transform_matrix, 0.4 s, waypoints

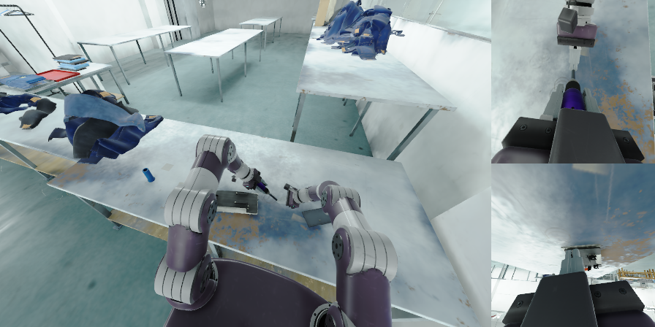R 557 -7 87, 12 61 -78, -98 -5 -19, 2. L 529 95 203, 19 -59 -79, -97 3 -25, 37. Base. Camera 22 25 900, 67 22 -71, 31 -95 0
right matrix: 0.154 -0.981 0.116 0.557 -0.787 -0.051 0.614 -0.007 -0.597 -0.186 -0.780 0.087; gripper: 0.002
left matrix: -0.175 -0.967 0.186 0.529 -0.806 0.032 -0.591 0.095 0.565 -0.253 -0.785 0.203; gripper: 0.037
base: 0.000 0.000 0.000

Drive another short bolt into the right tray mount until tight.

right matrix: 0.156 -0.981 0.114 0.556 -0.784 -0.053 0.619 -0.004 -0.601 -0.186 -0.777 0.092; gripper: 0.000
left matrix: -0.175 -0.967 0.188 0.529 -0.805 0.031 -0.593 0.094 0.567 -0.255 -0.783 0.203; gripper: 0.000
base: 0.000 -0.001 0.000
